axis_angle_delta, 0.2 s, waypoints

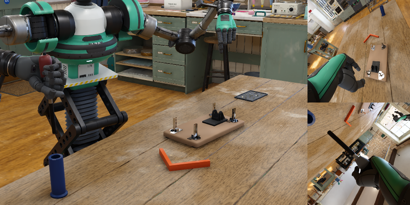R 676 -434 317, 99 1 -14, -4 98 -19, 0, tips 35 62 103, 20 36 70, 5 35 71, -9 30 68, -22 29 67. L 473 360 287, 0 0 -100, -72 70 0, 15, tips 15 -26 124, 15 -69 125, 7 -43 74, -10 -41 66, -22 -39 59. Base. Camera 1576 -862 594, -74 59 -31, 63 78 -1

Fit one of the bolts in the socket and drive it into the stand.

right position: -0.1 0.3 0.2; rotation: -0.46 0.88 -0.10 0.2; thumb: 0.0 0.3 -0.1; index: 0.0 0.9 -1.2; middle: 0.0 0.7 -1.8; ring: -0.1 1.0 -2.1; little: 0.0 0.9 -2.3
left position: -0.1 0.3 -0.1; rotation: -0.91 -0.41 -0.02 0.2; gripper: 1.5; thumb: 0.0 0.0 0.1; index: 0.0 0.0 0.0; middle: 0.0 -0.1 0.0; ring: 0.0 0.0 0.0; little: 0.0 0.0 0.0
base: -0.2 1.7 0.0
